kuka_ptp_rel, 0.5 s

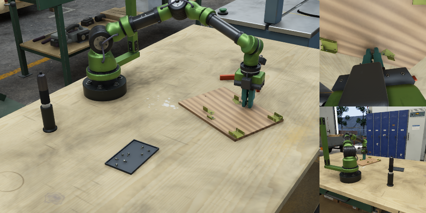R joints -46 67 -56 66 30 85 49, 518 187 783, 0 4 -100, -99 -16 0, 11. Camera 1064 -1059 1503, -53 70 -48, 80 59 -2

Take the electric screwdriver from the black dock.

PTP_REL {A1 -0.13, A2 -2.77, A3 -0.76, A4 -0.68, A5 -3.31, A6 3.31, A7 -0.26}
